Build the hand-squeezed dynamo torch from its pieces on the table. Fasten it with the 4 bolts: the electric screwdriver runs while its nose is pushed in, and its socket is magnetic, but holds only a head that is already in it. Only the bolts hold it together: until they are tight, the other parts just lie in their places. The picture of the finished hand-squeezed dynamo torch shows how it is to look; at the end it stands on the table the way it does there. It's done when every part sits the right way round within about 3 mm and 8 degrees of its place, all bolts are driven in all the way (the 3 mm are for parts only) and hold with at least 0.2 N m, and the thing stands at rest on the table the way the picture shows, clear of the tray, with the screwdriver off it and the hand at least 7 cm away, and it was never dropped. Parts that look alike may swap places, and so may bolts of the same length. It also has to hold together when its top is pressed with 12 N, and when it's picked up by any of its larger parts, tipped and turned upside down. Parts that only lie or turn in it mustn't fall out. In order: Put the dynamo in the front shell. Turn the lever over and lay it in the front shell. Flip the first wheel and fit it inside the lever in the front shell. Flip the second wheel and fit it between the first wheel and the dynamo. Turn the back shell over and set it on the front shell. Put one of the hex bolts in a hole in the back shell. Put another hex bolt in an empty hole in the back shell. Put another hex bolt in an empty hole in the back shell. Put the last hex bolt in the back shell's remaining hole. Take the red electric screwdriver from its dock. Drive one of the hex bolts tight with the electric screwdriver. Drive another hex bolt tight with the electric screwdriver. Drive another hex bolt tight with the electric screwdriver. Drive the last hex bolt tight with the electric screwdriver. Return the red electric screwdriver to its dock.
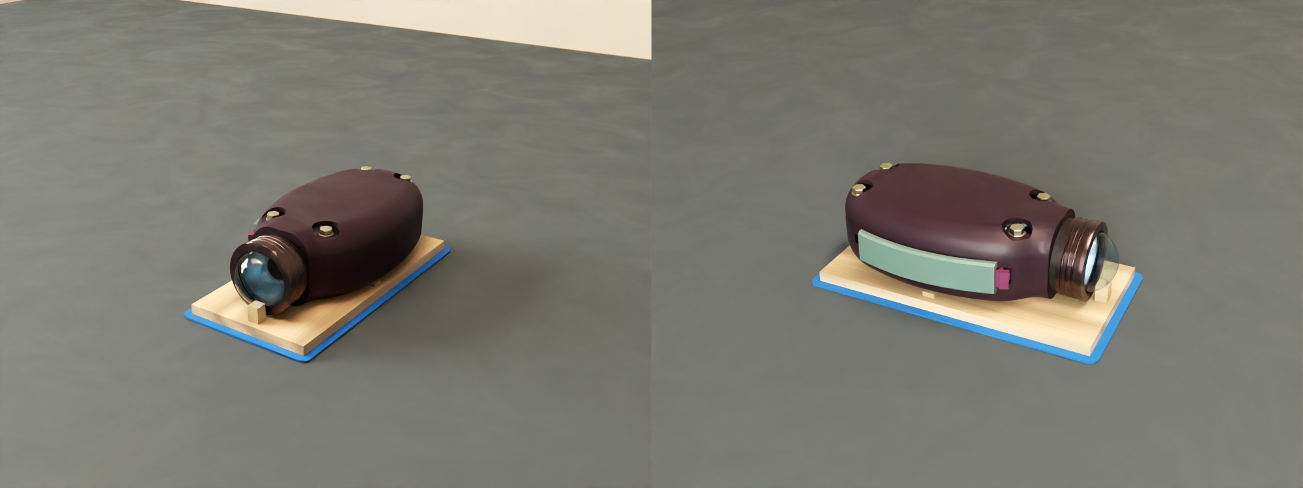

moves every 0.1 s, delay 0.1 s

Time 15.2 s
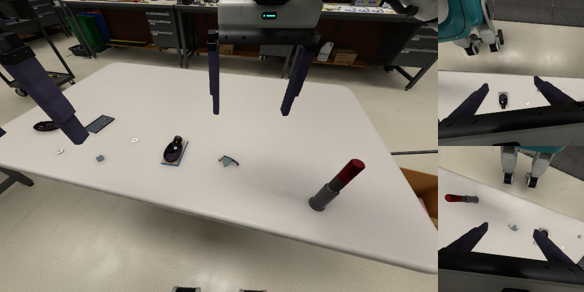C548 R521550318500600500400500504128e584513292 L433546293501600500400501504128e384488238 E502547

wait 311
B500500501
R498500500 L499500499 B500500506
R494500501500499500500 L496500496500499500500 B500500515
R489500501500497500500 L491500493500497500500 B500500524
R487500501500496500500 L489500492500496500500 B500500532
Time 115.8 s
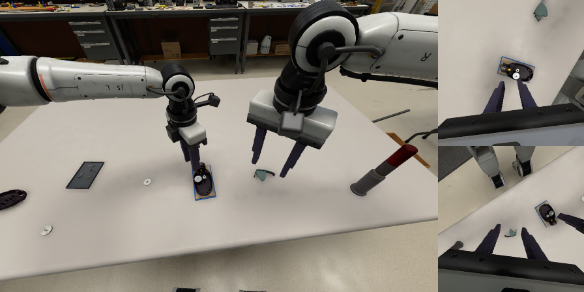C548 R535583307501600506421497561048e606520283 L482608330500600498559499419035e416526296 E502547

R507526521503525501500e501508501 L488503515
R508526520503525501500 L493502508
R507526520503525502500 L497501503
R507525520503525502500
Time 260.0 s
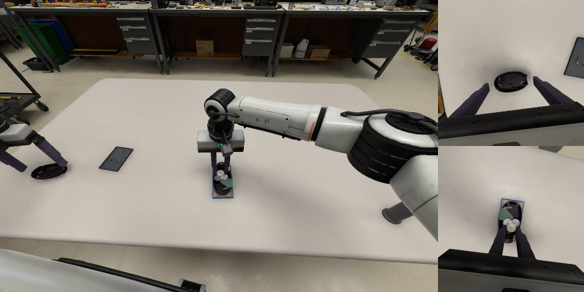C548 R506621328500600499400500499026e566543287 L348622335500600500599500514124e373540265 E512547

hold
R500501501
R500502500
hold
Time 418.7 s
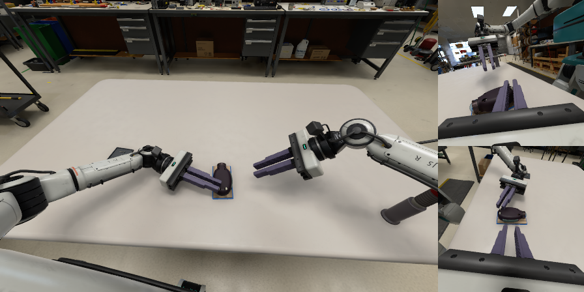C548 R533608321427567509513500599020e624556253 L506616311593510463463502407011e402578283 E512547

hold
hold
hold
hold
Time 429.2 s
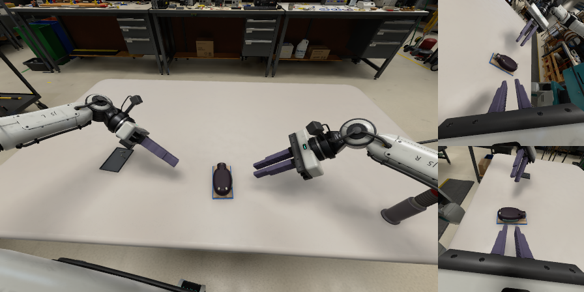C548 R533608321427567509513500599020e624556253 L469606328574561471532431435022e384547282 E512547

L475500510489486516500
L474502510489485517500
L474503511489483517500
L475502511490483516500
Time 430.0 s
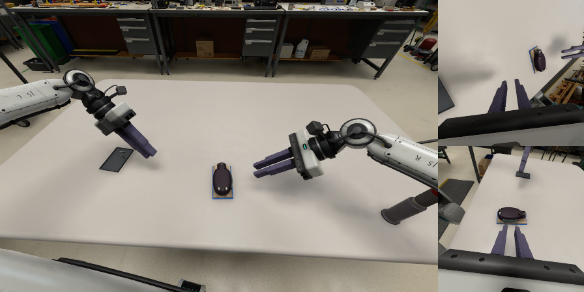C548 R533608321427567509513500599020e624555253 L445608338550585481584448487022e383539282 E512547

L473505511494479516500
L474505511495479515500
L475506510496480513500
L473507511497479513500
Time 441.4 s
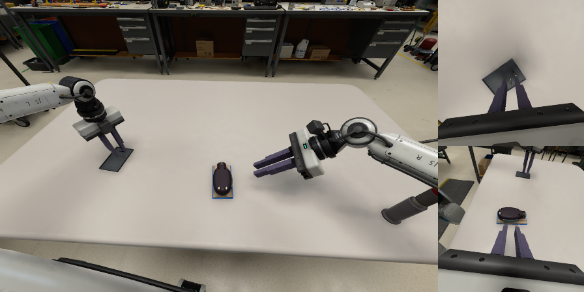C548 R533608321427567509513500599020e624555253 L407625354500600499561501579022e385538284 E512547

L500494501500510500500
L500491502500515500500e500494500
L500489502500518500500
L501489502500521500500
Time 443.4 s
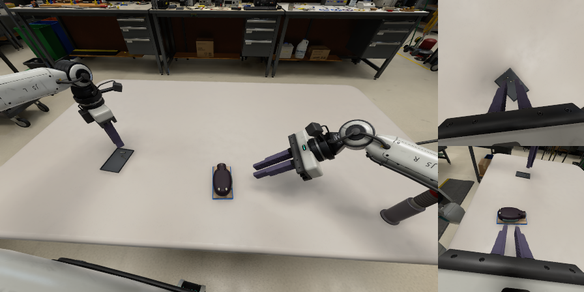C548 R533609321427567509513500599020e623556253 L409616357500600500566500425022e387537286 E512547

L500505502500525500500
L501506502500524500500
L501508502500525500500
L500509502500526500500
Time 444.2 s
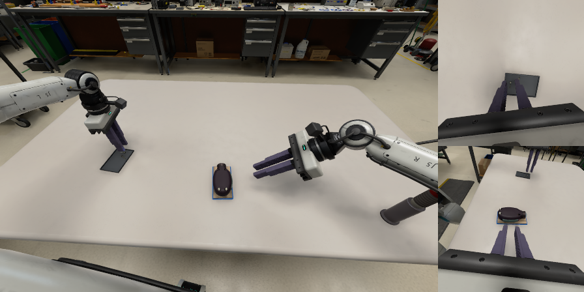C548 R533609321427567509513500599020e623556253 L410624358500600500498500400022e389540289 E512547

L500508501500512500500
L500505501500507500500
L500502500500503500500
hold
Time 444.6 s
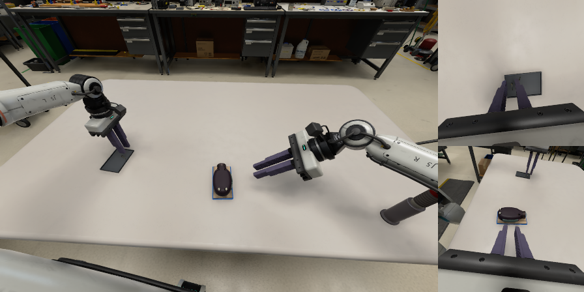C548 R533609321427567509513500599020e623556253 L410626359500600500485500401022e390541289 E512547

hold
hold
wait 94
L500499500500499500500
L500498500500496500500e499495500
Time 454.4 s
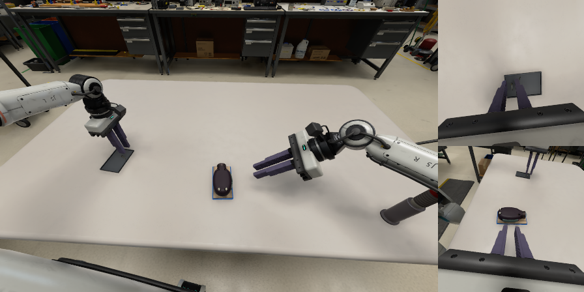C548 R533609321427567509513500599020e623556253 L410626359500600500486500401022e389541289 E512547

L500495499500491500500
L499491499500486500500
L500489499500482500500
L500489499500478500500
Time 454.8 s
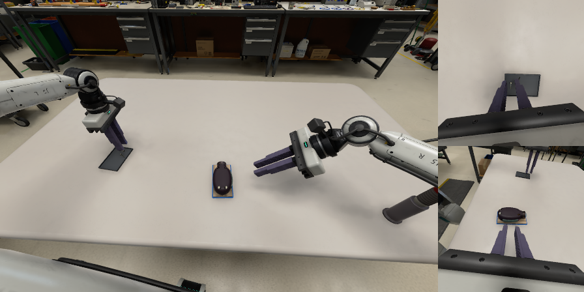C548 R533607321427567509513500599020e624555253 L410620358500600500506500400022e389537288 E512547

L500489499500476500500
L499490498500475500500
L499491497500475500500
L500492498500475500500
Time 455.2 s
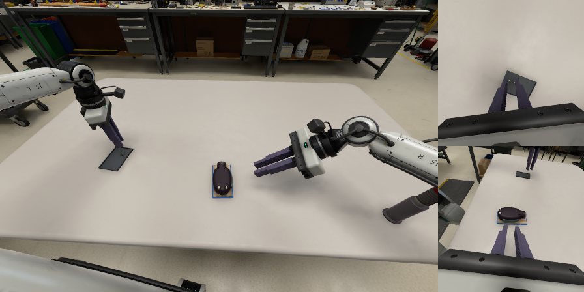C548 R533607321427567509513500599020e624555253 L409616358500600500543500410022e387535287 E512547

L500494498500475500500
L500495498500474500500
L500496498500474500500
L500497498500475500500
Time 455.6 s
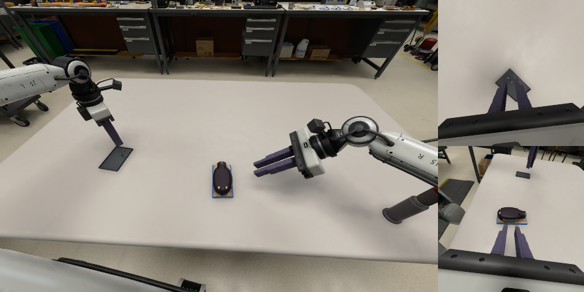C548 R533607321427567509513500599020e624555253 L409613357500600500574500433022e386535286 E512547

L500498498500475500500
L499499498500475500500
L499500498500475500500e499496499
L500501498500476500500
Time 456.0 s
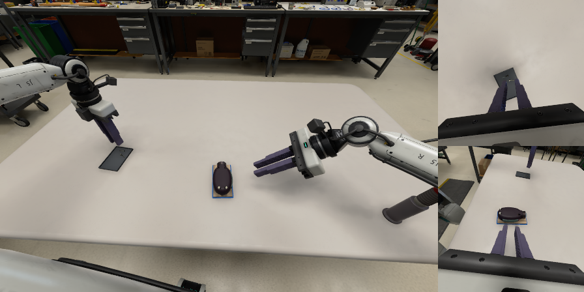C548 R533607321427567509513500599020e624555253 L409613357499600500594501467022e386535285 E512547

L500502498500476500500
L499502498500476500500
L499502498500475500500
L500504498500474500500
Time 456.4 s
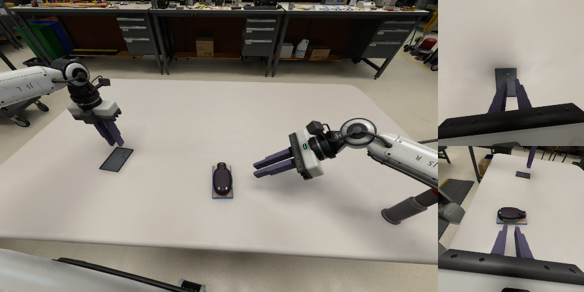C548 R533608321427567509513500599020e624556253 L408615356499600500600501504022e385535284 E512547

L500505498500474500500
L499506498500475500500
L499508498500475500500
L499509498500475500500
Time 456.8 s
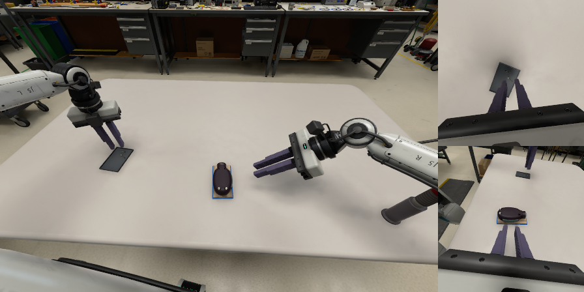C548 R533608321427567509513500599020e624556253 L408618355499600500591501542022e385536284 E512547

L500511498500475500500
L500512498500476500500
L500511499500480500500
L500510499500483500500
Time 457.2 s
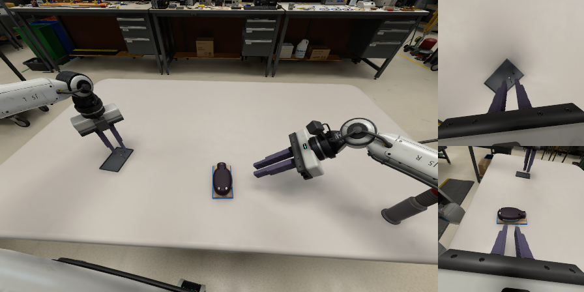C548 R533608321427567509513500599020e624556253 L407623354500600499570501571022e385538284 E512547

L500508499500487500500
L500506499500492500500
hold
L500501500
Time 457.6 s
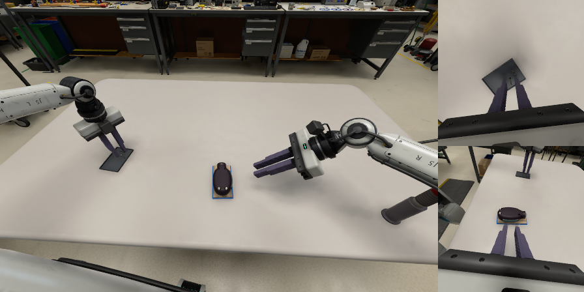C548 R533608321427567509513500599020e624556253 L407625354500600499560501580022e385539284 E512547

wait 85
L500500500500500500491
hold
hold
hold
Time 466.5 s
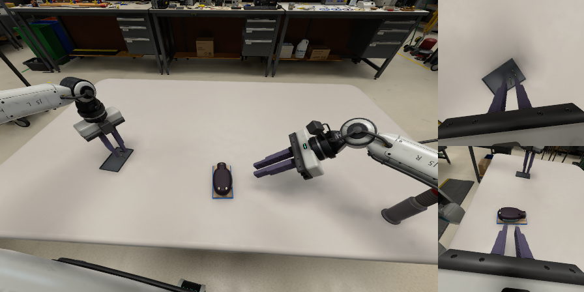C548 R533608321427567509513500599020e624556253 L407625354500600499560501580013e385539284 E512547

hold
hold
L500503500500499500500
L500508500500498500500e501499501
L500510500500498500500
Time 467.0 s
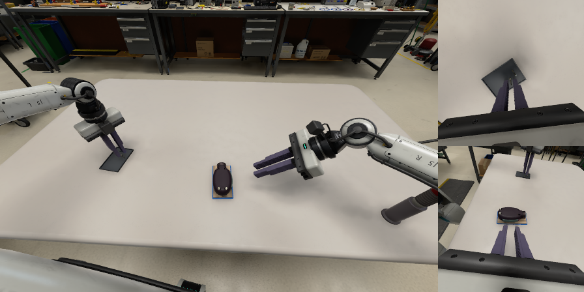C548 R533608321427567509513500599020e624556253 L407627354500600499559501581013e385539284 E512547

L500509501
L500508500500499500500
L500506500
L499503500
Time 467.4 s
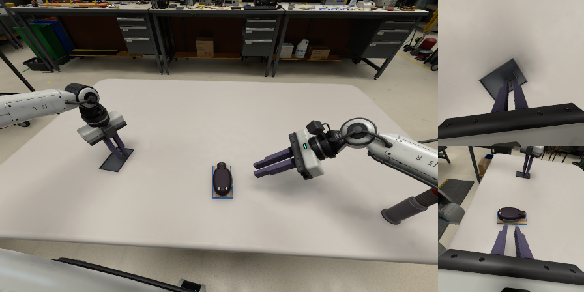C548 R533608321427567509513500599020e624555253 L407630354500600499557501582013e386540285 E512547

hold
L500500500
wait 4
L500500500500500500487
hold
hold
hold
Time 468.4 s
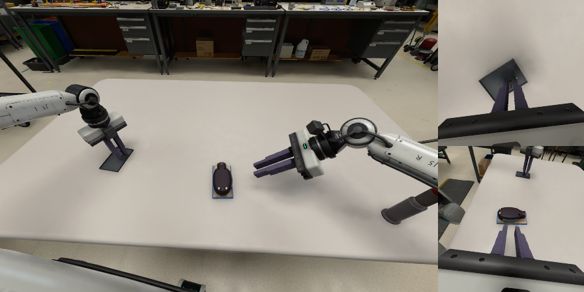C548 R533608321427567509513500599020e624555253 L407631354500600499557501582013e386540285 E512547

hold
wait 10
L499500499
L498499497
L497499496
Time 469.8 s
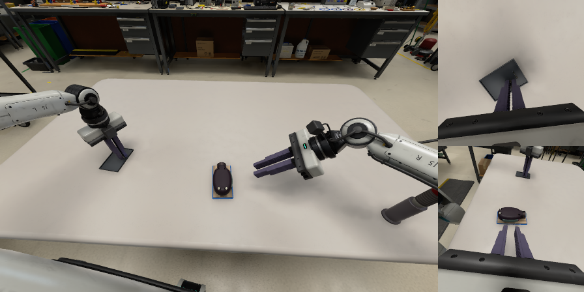C548 R533608321427567509513500599020e624555253 L407630353500600499557501582006e385540284 E512547

L497500496
L498501497
hold
hold
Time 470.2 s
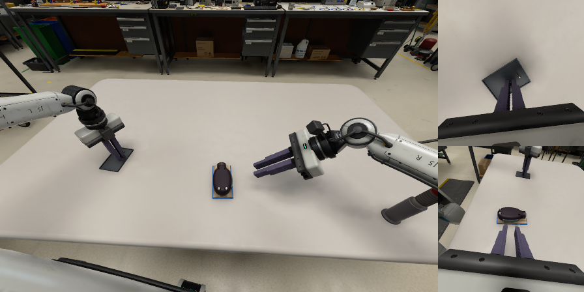C548 R533608321427567509513500599020e624555253 L406631352500600499557501582006e384539283 E512547

hold
hold
hold
L500500500500500500514
L500500500500500500504
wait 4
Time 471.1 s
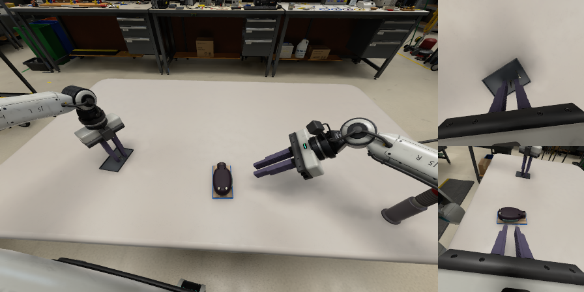C548 R533608321427567509513500599020e624555253 L406631352500600499557501582010e384539283 E512547

hold
L499500501
L497500503
L495500504
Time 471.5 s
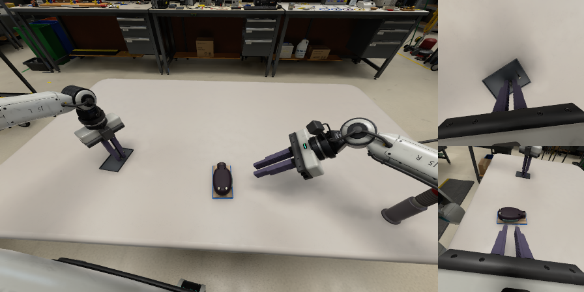C548 R533608321427567509513500599020e624555253 L405631353500600499557501582010e384540284 E512547

L494500504
L494500504
L495500503
L497500502
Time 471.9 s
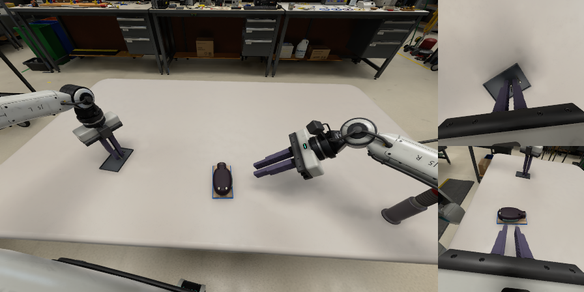C548 R533608321427567509513500599020e624555253 L402631354500600499557501582010e385540284 E512547

hold
hold
L500500500500500500490
hold
hold
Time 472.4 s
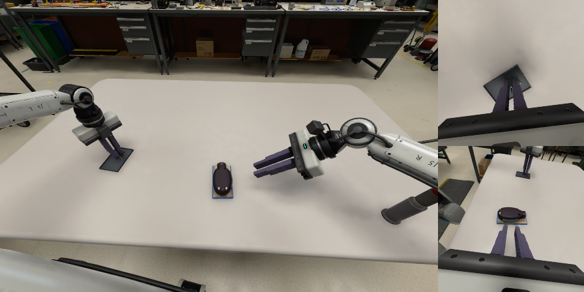C548 R533608321427567509513500599020e624555253 L402631355500600499557501582006e385540284 E512547

hold
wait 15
L500498500500501500500
L501494500
L505489499500504498500
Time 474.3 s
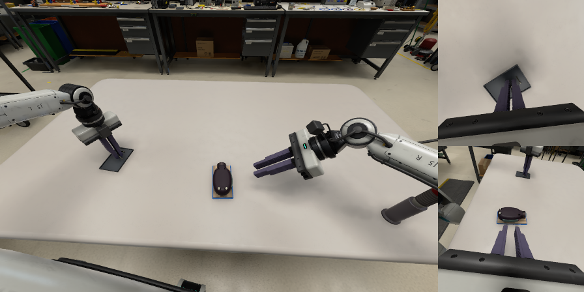C548 R533608321427567509513500599020e624555253 L402629354500600499558501581006e385539284 E512547

L510485498499507496500
L516484497498512494500
L521484496498516492500
L526484495498519490500
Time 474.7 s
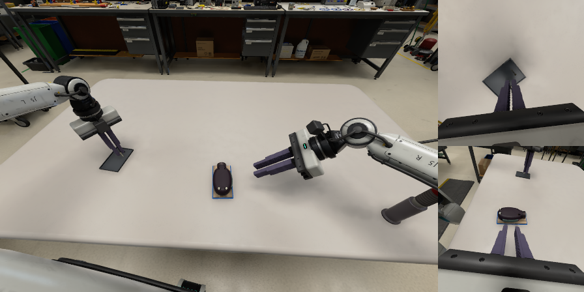C548 R533608321427567509513500599020e624555253 L409623353508600497571496570006e384538284 E512547

L530484494499522488500
L532486493500523487500
L532487493500523487500
L531488493501522487500
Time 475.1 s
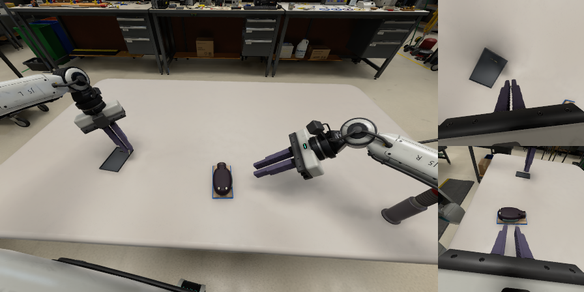C548 R533608321427567509513500599020e624555253 L423616350524596491589481541006e385538285 E512547

L530489493502521487500
L530490493503521486500e504500504
L531490494504521485500
L532492494505521485500
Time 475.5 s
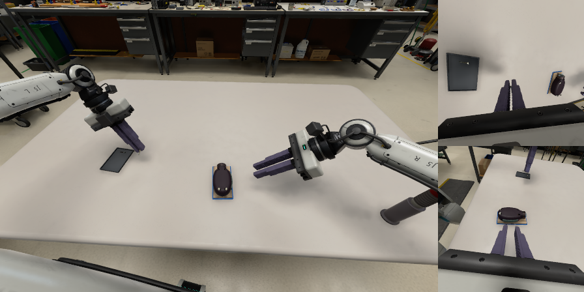C548 R533610321427567509512500599020e623556253 L437613347540590484591461510006e387541287 E512547

L532493493506521485500
L531492493507520484500
L531492494508519484500
L531494494509519483500
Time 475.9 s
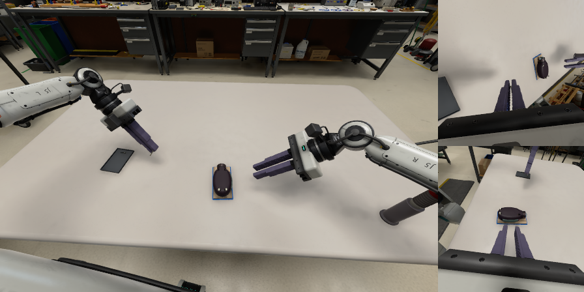C548 R533610321427567509513500599020e623556253 L452609344555581479578441477006e389544288 E512547

R500500500 L531495493509518483500
L530495493510517483500
L529495494511516484500
L529496495511515484500
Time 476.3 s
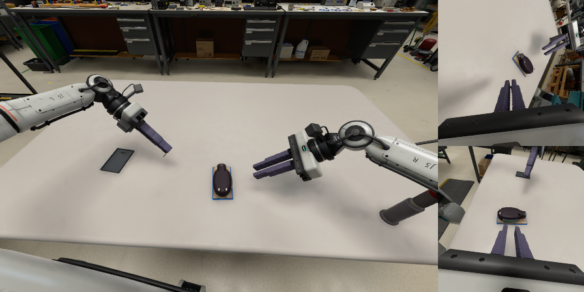C548 R533610321427567509513500599020e623556253 L466607341568569474551431449006e392549290 E512547

L530496494511515482500
L530496494513514482500e506511504
L531497494514513482500
L530497494514512482500
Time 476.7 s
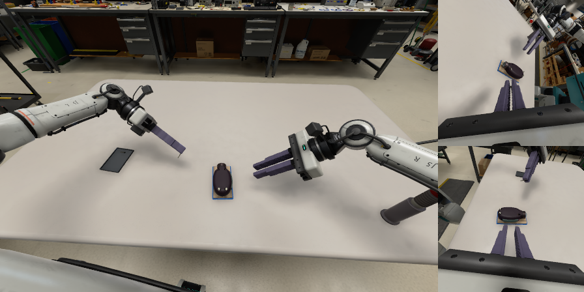C548 R533608321427568509513500599020e624556253 L479603338578555469519433428006e395553292 E512547

L528499493513511482500
L528501494514510482500
L529501495515509481500
L530501494516509481500
